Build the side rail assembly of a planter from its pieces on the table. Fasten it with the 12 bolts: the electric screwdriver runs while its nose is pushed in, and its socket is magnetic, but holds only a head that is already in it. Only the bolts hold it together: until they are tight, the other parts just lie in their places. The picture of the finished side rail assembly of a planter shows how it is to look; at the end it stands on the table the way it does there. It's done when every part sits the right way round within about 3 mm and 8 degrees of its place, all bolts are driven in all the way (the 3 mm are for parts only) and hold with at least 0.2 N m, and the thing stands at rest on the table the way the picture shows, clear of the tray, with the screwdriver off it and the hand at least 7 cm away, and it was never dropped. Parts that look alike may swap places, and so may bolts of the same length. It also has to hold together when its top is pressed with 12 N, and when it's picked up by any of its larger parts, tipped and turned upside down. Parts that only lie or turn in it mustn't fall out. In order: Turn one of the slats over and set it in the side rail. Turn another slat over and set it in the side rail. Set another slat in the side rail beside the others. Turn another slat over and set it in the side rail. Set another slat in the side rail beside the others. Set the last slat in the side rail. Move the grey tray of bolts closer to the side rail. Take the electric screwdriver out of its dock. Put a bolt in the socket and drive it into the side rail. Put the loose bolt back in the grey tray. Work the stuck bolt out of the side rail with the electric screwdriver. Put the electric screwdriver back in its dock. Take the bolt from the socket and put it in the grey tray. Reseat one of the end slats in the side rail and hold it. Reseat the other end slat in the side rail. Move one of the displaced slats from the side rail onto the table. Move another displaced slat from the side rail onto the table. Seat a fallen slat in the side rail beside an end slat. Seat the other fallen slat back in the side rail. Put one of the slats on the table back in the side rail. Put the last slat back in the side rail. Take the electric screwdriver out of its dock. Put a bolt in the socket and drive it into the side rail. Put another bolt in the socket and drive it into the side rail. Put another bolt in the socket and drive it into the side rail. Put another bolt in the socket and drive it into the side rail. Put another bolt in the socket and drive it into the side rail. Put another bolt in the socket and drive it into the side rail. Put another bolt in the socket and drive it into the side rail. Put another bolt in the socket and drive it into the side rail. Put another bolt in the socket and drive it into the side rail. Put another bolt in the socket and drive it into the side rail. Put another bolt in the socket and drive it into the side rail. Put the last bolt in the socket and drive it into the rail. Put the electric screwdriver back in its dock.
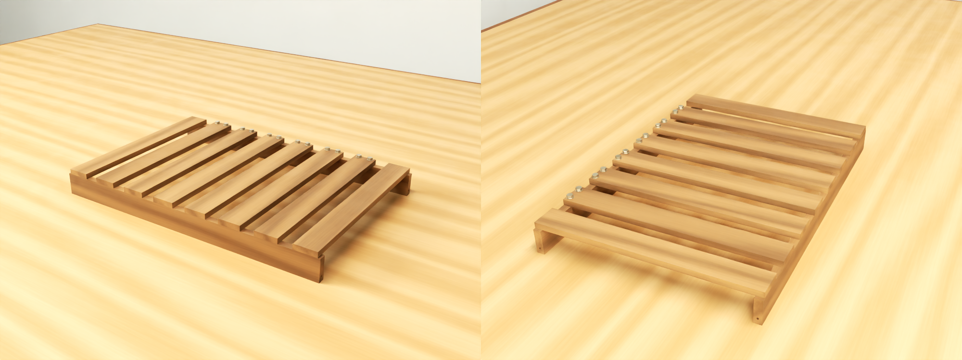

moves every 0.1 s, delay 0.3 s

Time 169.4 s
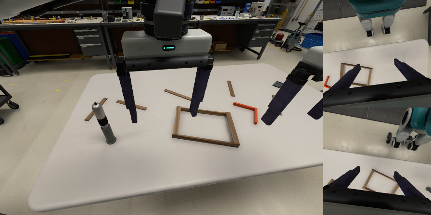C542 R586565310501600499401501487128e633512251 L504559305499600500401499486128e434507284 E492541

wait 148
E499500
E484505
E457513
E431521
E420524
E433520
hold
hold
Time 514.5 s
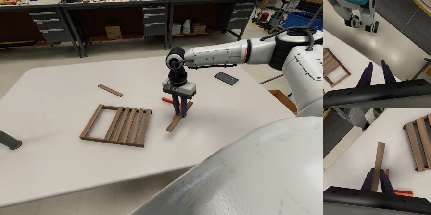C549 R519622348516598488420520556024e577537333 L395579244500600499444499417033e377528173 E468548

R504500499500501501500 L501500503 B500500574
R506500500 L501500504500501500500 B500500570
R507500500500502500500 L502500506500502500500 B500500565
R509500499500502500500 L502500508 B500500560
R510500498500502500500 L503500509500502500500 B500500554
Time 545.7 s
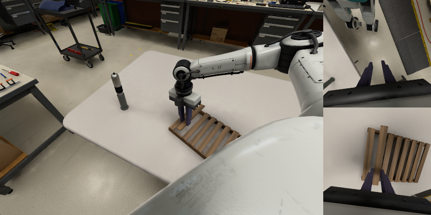C548 R527631340516598487570479431024e585539329 L401579262500600499432499427033e375524193 E468548

hold
R500500500501500500500
hold
hold
hold
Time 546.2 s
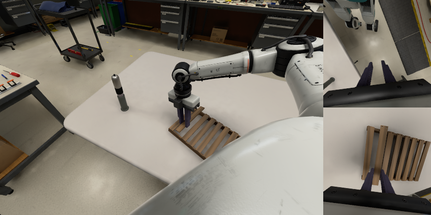C547 R526631339516598486570479431024e584540329 L401579260500600499433499426033e376522190 E468548

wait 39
R500503500
R500506500
R500511500
R500515501499500500500
R500514501
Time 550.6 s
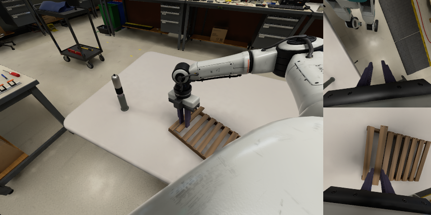C547 R526632339516598487570479431024e584540329 L401579260500600499433499426033e376522190 E468548

R500511500
R500507500
R499504500
hold
hold
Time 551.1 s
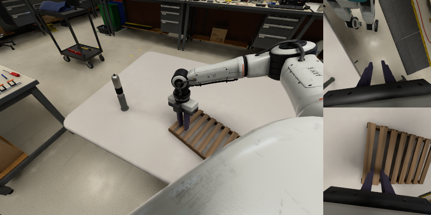C547 R526638339516598486570479431024e582542329 L402579260500600499433499426033e376522190 E468548

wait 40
R500502500
hold
hold
hold
hold
hold
hold
hold
hold
hold
R500501500
R500500500
R500499500499500500515
R500499500499500500509
hold
hold
hold
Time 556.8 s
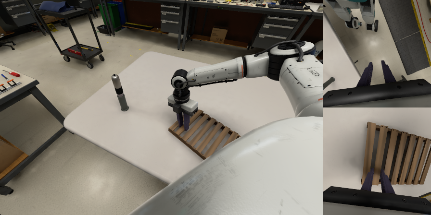C547 R526638339516598486569478431024e582543330 L401579260500600499433499426033e376522190 E468548

hold
R499499500
R499497500
R499491501
R500482501501499500500
R500475501500496501540
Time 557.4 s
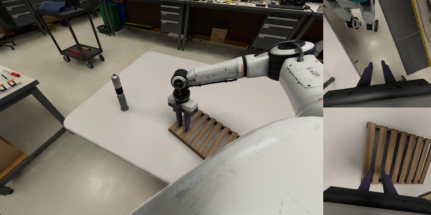C547 R526638339516598485569478431033e582543330 L401579260500600499433499426033e376522190 E468548

R500471504500491503540
R501470507500485504540
R501471508500479505540
R501473509500474506540
R501476510501472507540
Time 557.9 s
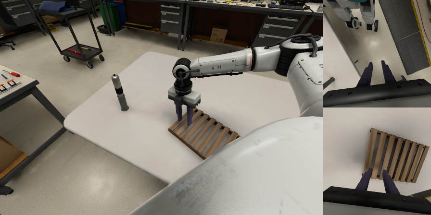C547 R526626341514598488577481438052e585539329 L402579260500600499433499426033e376522190 E468548

R501477511502471507521
R502478511503470506500e512491493
R502479510503471506500
R501481509502474505500
R501484509502478503500
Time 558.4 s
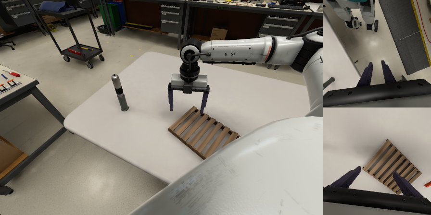C547 R527612346506600495598493484122e591535325 L401579260500600499433499426033e376522190 E468548

R501488507502485502500
R501493504502491501500
R500497501501496501500
hold
hold
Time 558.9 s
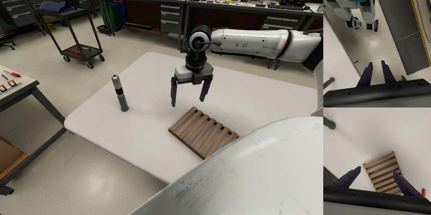C547 R528604350500600501597500524122e596533323 L402580260500600499433499426033e376522190 E468548

hold
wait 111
B500500502
R497500501500499500500 L499500497500499500500 B500500509
R490500502500498500500 L496500492500498500500 B500500522
R480500502500496500500 L493500485500496500500 B500500536
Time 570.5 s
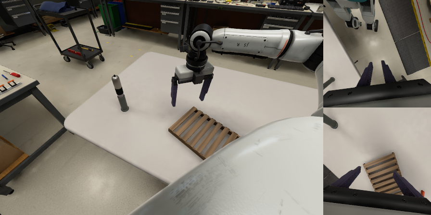C547 R528604350499600501597500526122e597533322 L401580260500600499433499426033e376522190 E468548

R474500502500495499500 L491500480500495500500 B500500548
R474499502500494499500 L492500479500495500500 B500500558
R477499501500495500500 L494500481500495500500 B500500565
R480500500500496501500 L495500484500496500500 B500500570
R485500500501497500500e488496505 L496500488500497500500 B500500573
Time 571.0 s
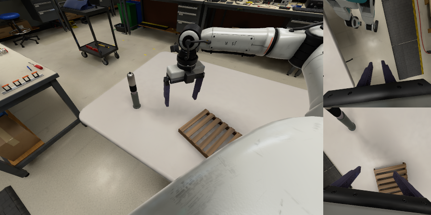C548 R517604352500600501594500534122e590533326 L397580252499600499439499421033e375524186 E468548

R491500500501498500500 L498500492500498500500 B500500573
L499500497 B500500569
R503500500 L501500502 B500500563
R509501500500502500500 L503500508499502500500 B500500554
R515501500500504500500 L504500512499503500500 B500500544
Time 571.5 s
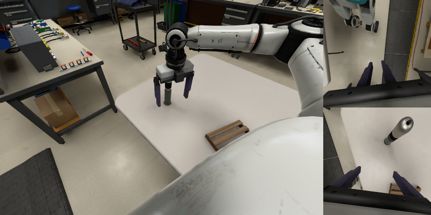C548 R514606352500600501593500537122e584533329 L397582248500600499441499419033e377528177 E468548

R520500500500504500500 L505500516500504500500 B500500532
R523500499500505501500 L507500519500505500500 B500500518
R526500498500506501500 L508499521500505500500 B499500506
R526500498500505500500 L508500520500505500500 B495500500
R519500498500503500500 L506500514500504500500 B489500499
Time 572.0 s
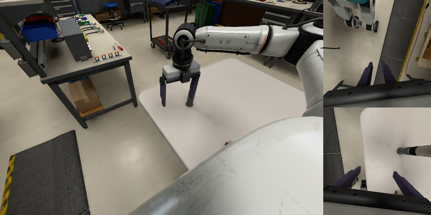C548 R514605354500600501594500533122e583532329 L394581255500600499438499421033e371526184 E468548

R510499497500502500500 L504500507 B481500500
R504499498 L502499502501501500500 B474500500
R502500499 L501499500 B468500500
B463500500
R501500500 B458500500
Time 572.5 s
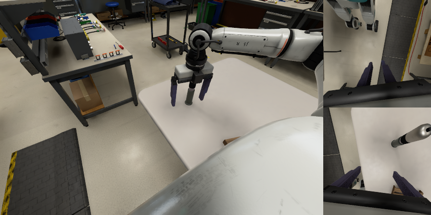C548 R529606348499600501597500525122e596535320 L401582260500600498432499427033e373526192 E468548

B452500500
B447500500
B442500500
B439500500
B436500500
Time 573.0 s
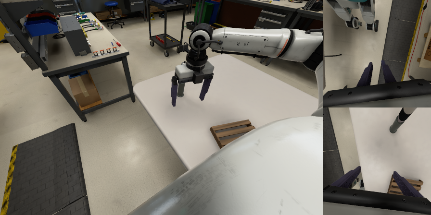C548 R530600349500600501597500525122e596528322 L402576261500600499432499427033e373519194 E468548

B433500500
B431500500
B429500500
B428500500
B428500500
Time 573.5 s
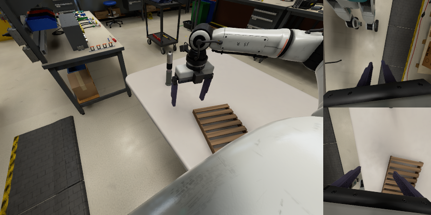C548 R533604349500600501597500525122e599532323 L405580261500600499432499427033e376523195 E468548

B429500499
B430500499
B432500500
B434500500
B437500500
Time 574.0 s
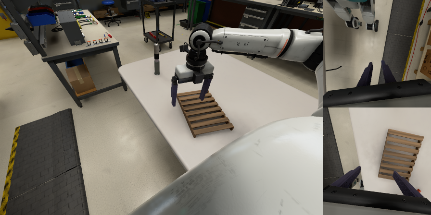C549 R533606349499600501597500525122e598535323 L404582260500600499432499427033e375525194 E468548

B441500500
B445500500
B449500500
B454500500
B460500500
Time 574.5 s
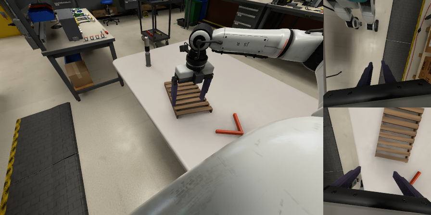C548 R535603349499600501597500525122e601531322 L407579260500600499432499427033e378522194 E468548

B466500500
B472500500
B478500500
B484500500
B491500500
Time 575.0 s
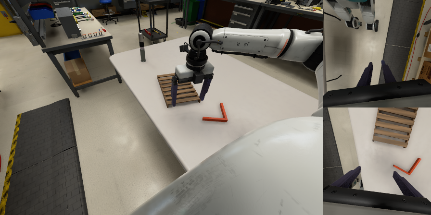C548 R530600351499600501597500525122e597528322 L401576262500600499432499427033e373519195 E468548

L500501502 B497500498
R503501500500501500500 L501501504499501500500 B500500491
R510500499500502500500 L503500508499502500500 B501500480
R518500497500504500500 L507499513500504500500 B500500467
R523500496500505500500 L509499517501505500500 B500500456
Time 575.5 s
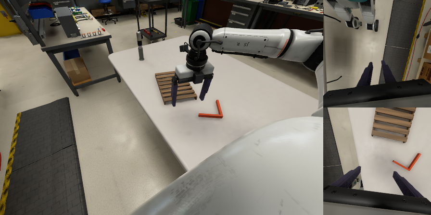C549 R531604351499600501597500525122e598533322 L402580263500600499432499427033e375524193 E468548

R524500495499505500500 L509500518500505501500 B499500447
R522500495499505500500 L508500517500504501500 B499500439
R519500496500504500500 L508500514500504500500e503495515 B500500432
R516500496500503500500 L508500512500503500500 B500500427
R512500497500503500500 L506500510500503500500 B500500424
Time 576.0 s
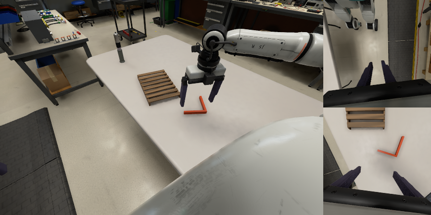C547 R540604349500600501598500517122e606534315 L405580271499600499426499432033e375523203 E468548

R509500497 L504500506 B500500423
R505500498 L502500503501501500500 B500500425
R500500500 L500500500 B500500428
R496500501 L498500497501499500500 B500500433
R492500502500499499500 L496500495500498500500 B500500440
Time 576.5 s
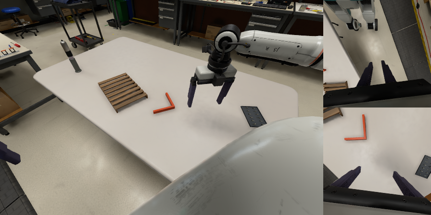C548 R548604348499600501599501512122e612535310 L410580276500600498423498436033e378521209 E468548

R488500503500497499500 L494500492500498500500 B500500448
R485500504500496500500 L493500488500497500500 B500500458
R482500504500496500500 L492500486500496500500 B500500469
R479499504500496500500 L492500484500495500500 B500500481
R476499505500495500500 L490500482500495500500 B500500492
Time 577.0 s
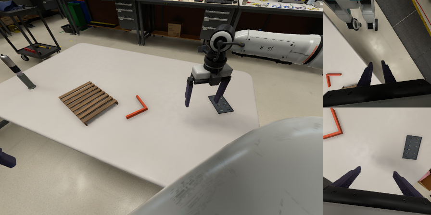C548 R548603353500600501599500513122e611534318 L410579281499600499423499436033e378521213 E468548

R476500504500495500500e482495514 L491500482500495500500
R481500503500496500500 L493500486500496500500
R490500502 L496500491500498500500
R496501501 L499500496
hold
